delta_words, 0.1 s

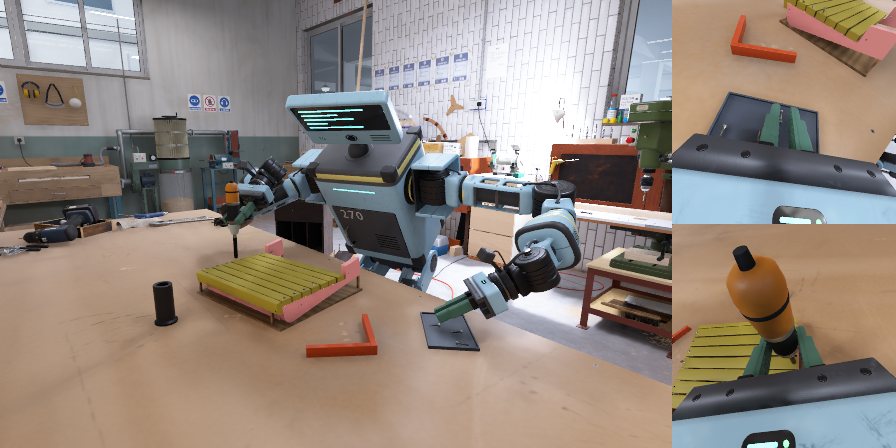R -280 211 1016, -42 55 -72, -87 0 50, 35. L 222 361 744, -86 50 7, 9 1 100, 13. Base. Camera 1153, 0 22 98, 100 0 0

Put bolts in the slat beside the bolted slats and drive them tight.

R down 4 near 1 tipaway 0 close 35 L right 0
